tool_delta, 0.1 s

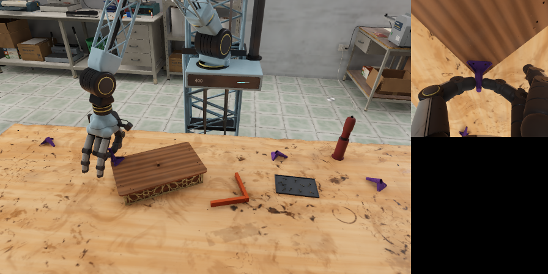R -335 614 792, -3 100 -2, -35 -3 -94, 9, tips 0 -19 158, 30 100 173, 0 14 160, -30 100 173. Camera 702, 1 56 83, 100 -2 0

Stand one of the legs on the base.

R500500500500500500498i500500500r500500500
